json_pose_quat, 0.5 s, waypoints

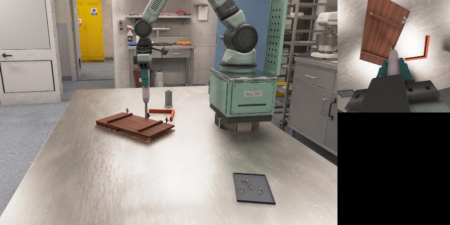R 403 -59 196, -3 0 -100, -24 -97 0, 32. Camera 513 1210 443, -16 -94 -29, -99 16 0
{"arm": {"position": [0.403, -0.059, 0.196], "rotation": [0.000, 0.993, -0.120, -0.013], "gripper": 0.032}}

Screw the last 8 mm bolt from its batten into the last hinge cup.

{"arm": {"position": [0.404, -0.059, 0.195], "rotation": [0.000, 0.993, -0.120, -0.010], "gripper": 0.000}}
